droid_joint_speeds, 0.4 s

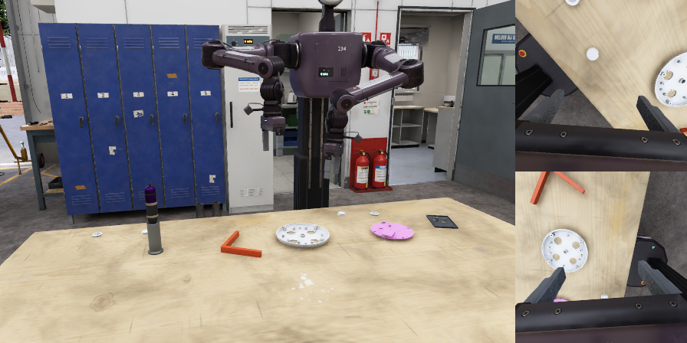R joints 88 73 -100 113 -79 -6 30, 401 -333 1044, 0 0 -100, -98 -18 0, 110. L joints 74 1 -108 90 -67 -18 48, 345 -82 930, 3 -8 -100, 77 -63 7, 110. Torso joints 891. Base. Camera 1613 -620 1273, -95 18 -24, 19 98 -2

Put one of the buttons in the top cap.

[-0.02, 0.00, -0.01, -0.01, 0.02, -0.01, -0.01, 0.00, 0.05, 0.01, -0.07, -0.03, -0.07, 0.10, -0.01, 0.00, 0.008, 0.000, 0.000, 0.000]
